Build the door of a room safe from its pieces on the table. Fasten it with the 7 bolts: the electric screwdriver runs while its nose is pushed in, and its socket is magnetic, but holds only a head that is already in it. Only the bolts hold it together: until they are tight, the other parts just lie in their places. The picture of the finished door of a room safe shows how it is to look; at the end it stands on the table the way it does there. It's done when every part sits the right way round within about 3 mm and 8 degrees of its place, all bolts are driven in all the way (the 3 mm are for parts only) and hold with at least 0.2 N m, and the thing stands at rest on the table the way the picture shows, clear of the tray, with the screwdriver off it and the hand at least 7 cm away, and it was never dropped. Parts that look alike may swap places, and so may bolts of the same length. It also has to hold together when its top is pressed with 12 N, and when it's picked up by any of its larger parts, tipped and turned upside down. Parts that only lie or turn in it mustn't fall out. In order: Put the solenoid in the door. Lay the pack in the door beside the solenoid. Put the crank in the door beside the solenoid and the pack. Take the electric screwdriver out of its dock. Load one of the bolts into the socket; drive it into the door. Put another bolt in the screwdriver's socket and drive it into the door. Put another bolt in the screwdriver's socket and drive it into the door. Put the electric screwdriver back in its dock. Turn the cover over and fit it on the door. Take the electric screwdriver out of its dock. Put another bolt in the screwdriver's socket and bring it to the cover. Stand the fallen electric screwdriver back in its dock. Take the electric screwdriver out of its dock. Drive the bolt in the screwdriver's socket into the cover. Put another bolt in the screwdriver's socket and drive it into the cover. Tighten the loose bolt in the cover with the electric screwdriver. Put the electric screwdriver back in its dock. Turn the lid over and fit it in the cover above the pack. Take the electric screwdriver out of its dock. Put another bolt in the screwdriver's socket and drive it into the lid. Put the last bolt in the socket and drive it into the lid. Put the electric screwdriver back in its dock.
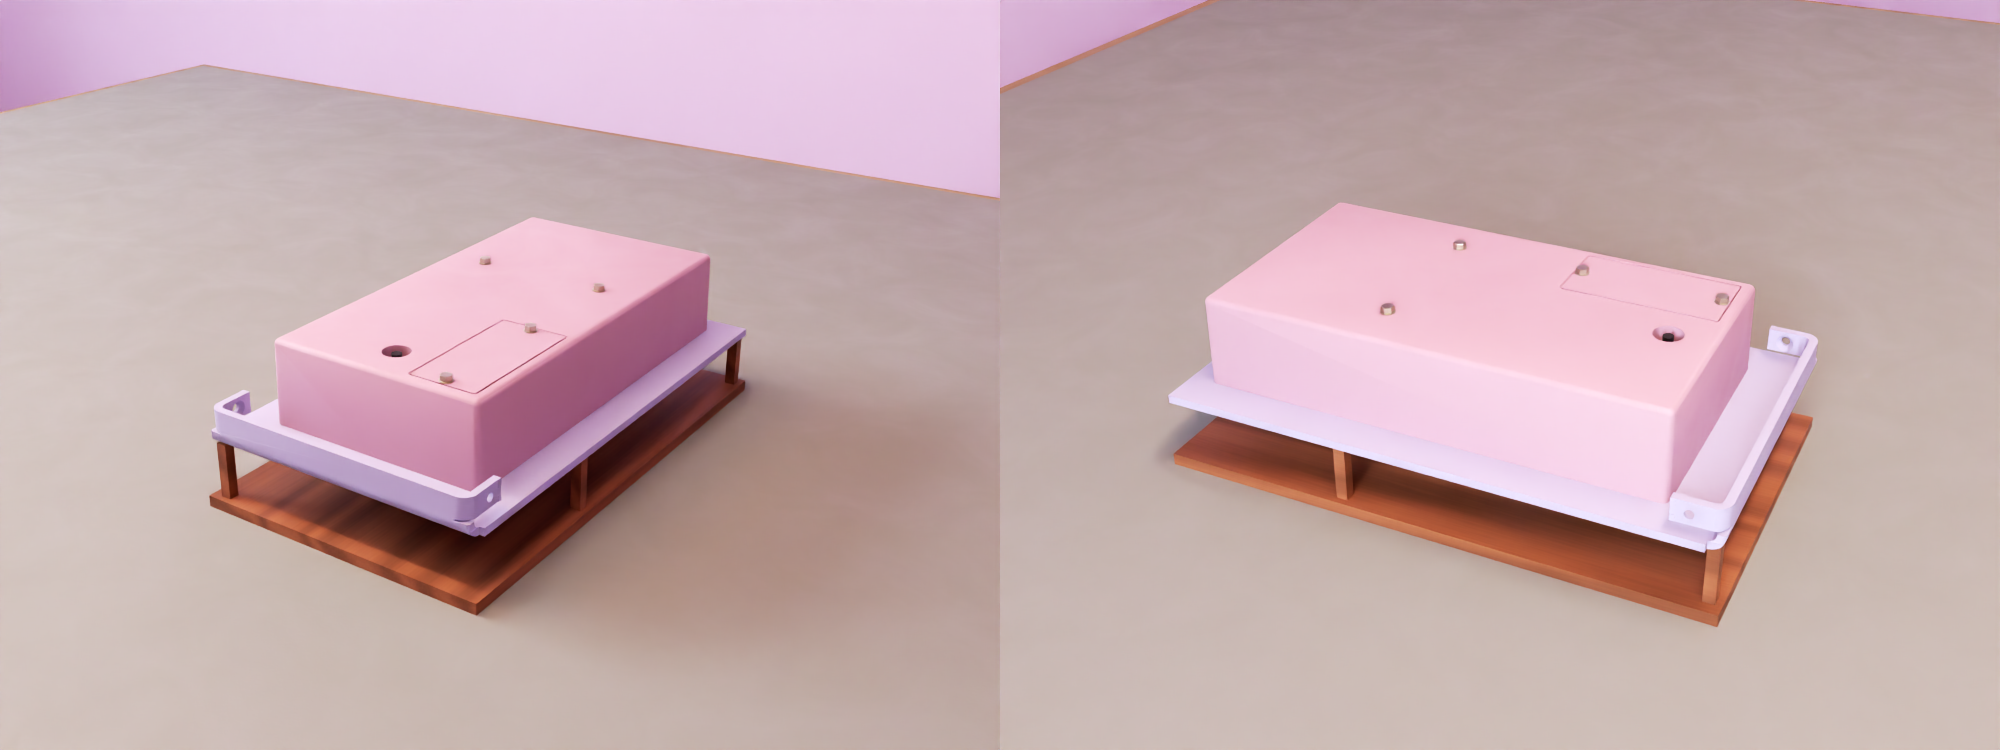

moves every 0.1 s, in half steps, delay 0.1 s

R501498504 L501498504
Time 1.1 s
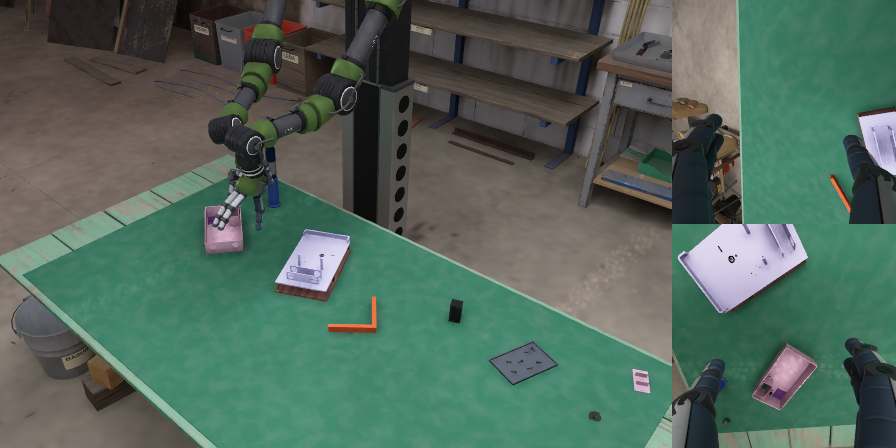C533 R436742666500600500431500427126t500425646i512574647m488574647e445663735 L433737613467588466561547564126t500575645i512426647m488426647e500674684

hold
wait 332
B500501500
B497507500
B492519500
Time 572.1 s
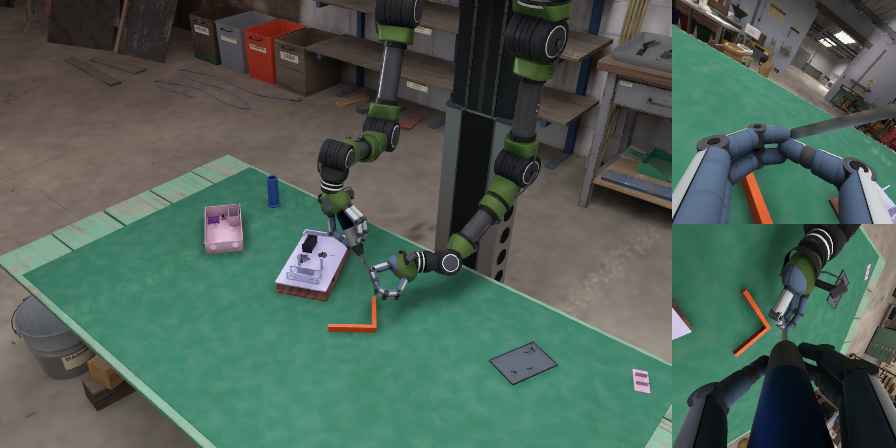C533 R509748608541578454574442467026t500479644i512523646m488521646e534715704 L523779590429518432432459561000t500503629i512497631m488497631e629721658

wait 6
Lt500502501i500499500m500499500
hold
Lt500497498i500503498m500503498
hold
hold
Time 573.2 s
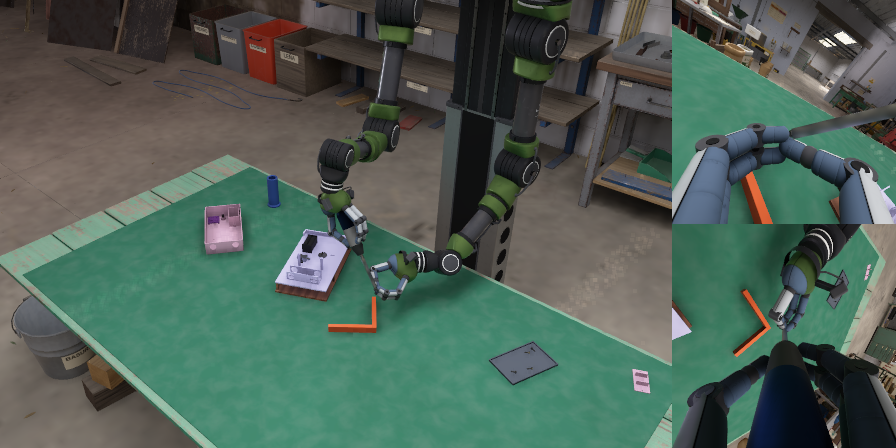C533 R509748608541578454574442467026t500479644i512523646m488521646e534715704 L523779590429518432432459561000t500503629i512497631m488496631e629721658

L502498502500502500500t500502501i500500499m500500499
L502498502502504498500
L502498502503508496500t500501501
L502496502505512493500t500499500i500501499m500501500
L502496502508516491500m500502499
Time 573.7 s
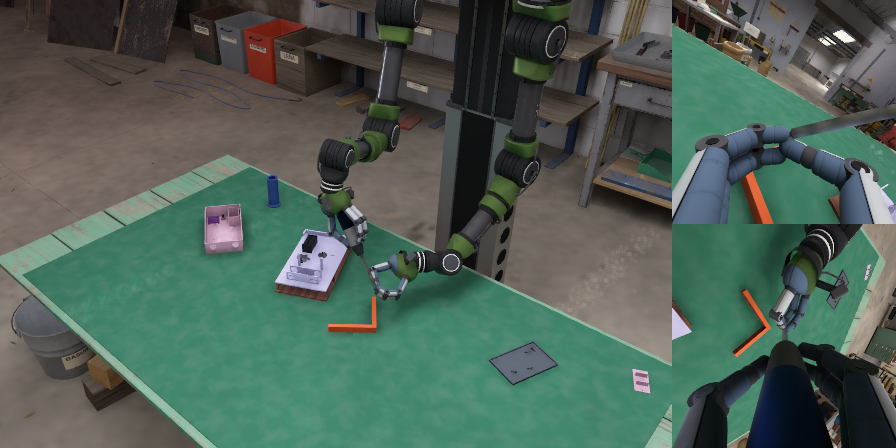C533 R509748608541578454574442467026t500479644i512523646m488521646e534715704 L523779591427520435433459562000t500504629i512496631m488496630e629721659

L502496500510518490500t500496498i500505498m500504498
L502498500510520490500t500501500i500501499m500501499
L502496500510520488500
L502496500510520488500
L502496500510518488500t500499500i500501499m500502499
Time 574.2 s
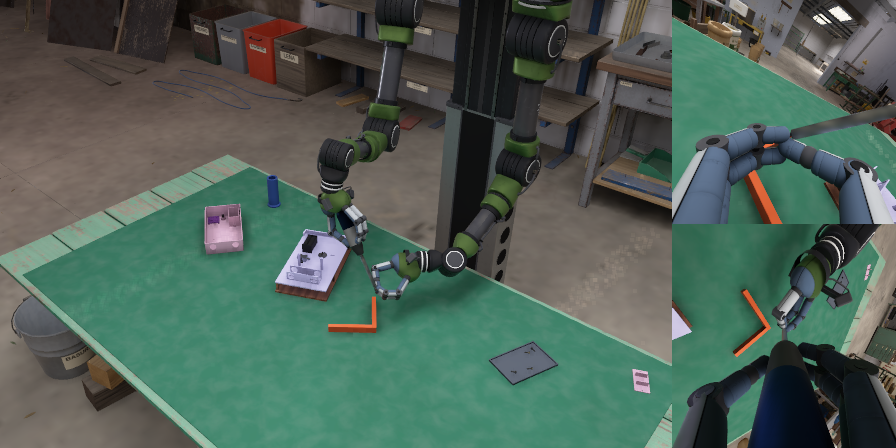C533 R509748608541579454574442467026t500479644i512523646m488521646e534715704 L523779591421529446438459567000t500504628i512496631m488496630e630721659

L502498500508518487500t500498499i500502498
L502498500508518489500
L502498502508518489500
L502498500508518489500m500503499
L502498502508514491500i500503499
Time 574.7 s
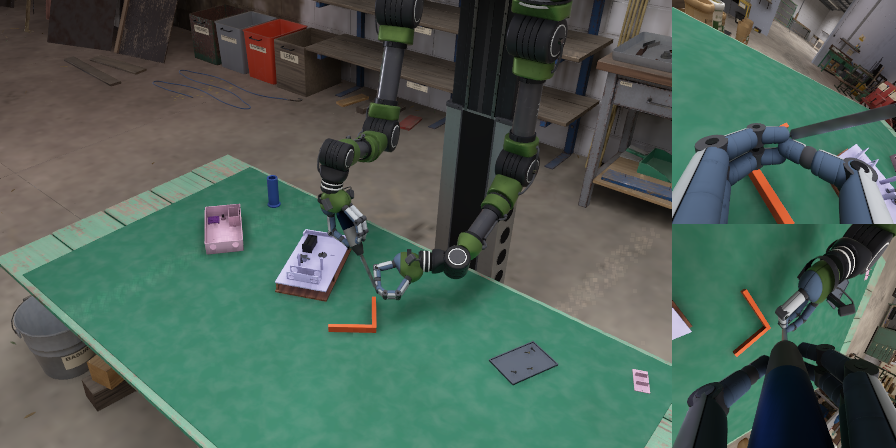C533 R509748608541579454574442467026t500479644i512523646m488521646e534715704 L524779591418538457444460572000t500503628i512496630m488496630e629721658

L502498500505510493500t500498499
L502500502
L502498502t500499500i500502499m500502499
Li500501499m500501499
L502498502
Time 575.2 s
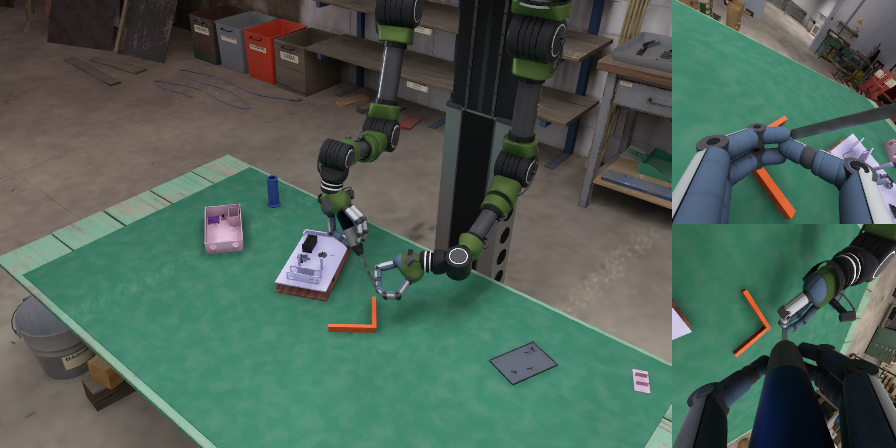C533 R509748608541579454574442467026t500479644i512523646m488521646e534715704 L524779591417542463447460574000t500503628i512497631m488496631e628721658

hold
hold
Lm500502499
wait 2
Lt500499499
L502500500
Li500502498
Lt500498498i500503498m500503498
Lt500497498m500504498
Lt500496498i500504498
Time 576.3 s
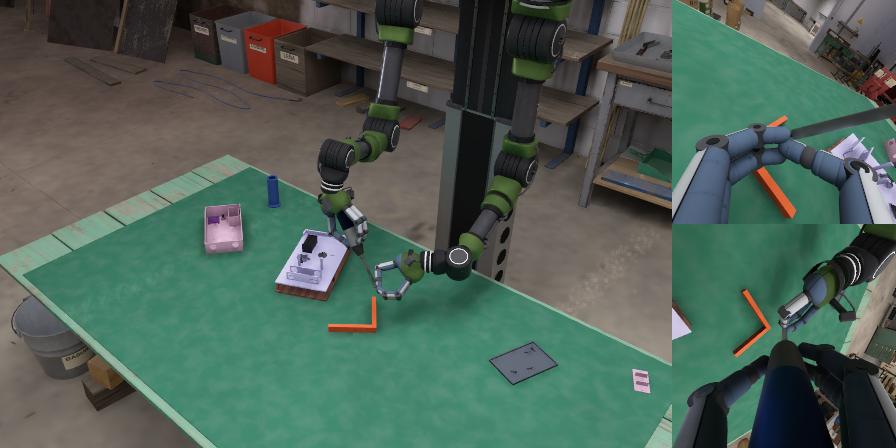C533 R509748608541579454574442467026t500479644i512523646m488521646e534715704 L524779591417542463447460574000t500503628i512497630m488497630e628721657

Lm500504498
Lt500497498i500503498m500503498
Lt500499499i500502499m500502499
hold
Lt500498499
Lt500497498i500502498m500503498
hold
hold
Lt500496498i500503498
hold
hold
Lt500497498
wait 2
L502498502500502500500
L502496502502504498500
L500496502503506496500
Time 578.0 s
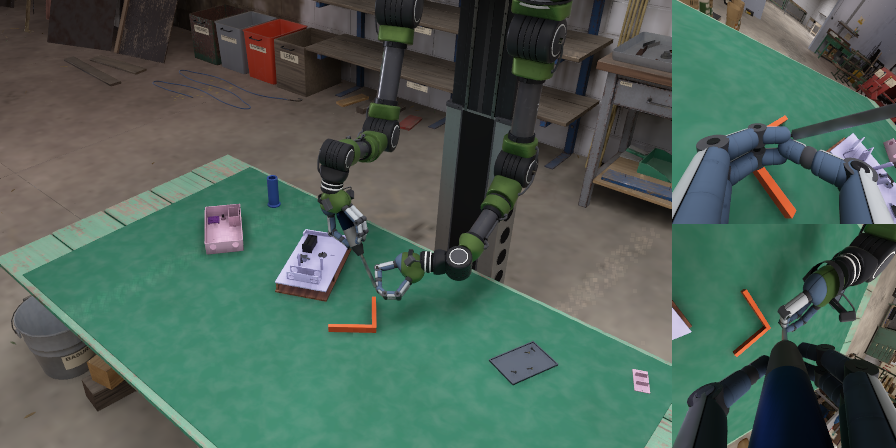C533 R509748608541579454574442467026t500479644i512523646m488521646e534715704 L524779591417543464447460574000t500503628i512497630m488497630e628721657

L500496502505510495500
L500496502507514493500
L502498500510516490500
L502498500510518490500
L500496500510520488500
